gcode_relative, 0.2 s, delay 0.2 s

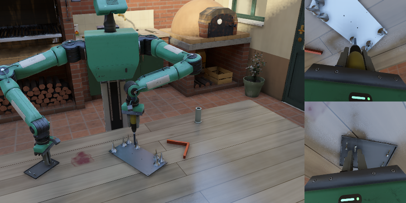R 532 -423 784, 0 0 -100, 91 -42 0, 12. L 526 41 925, 1 -1 -100, -47 -88 0, 34. Base. Camera 1768 -149 1637, -88 21 -42, 24 97 -2

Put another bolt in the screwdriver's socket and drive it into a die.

T1 G91 G1 X0.3 Y0.6 Z-3.0
T2 G91 G1 X-0.6 Y1.4 Z-0.7 A0.0 B0.0 C0.0 S0.4
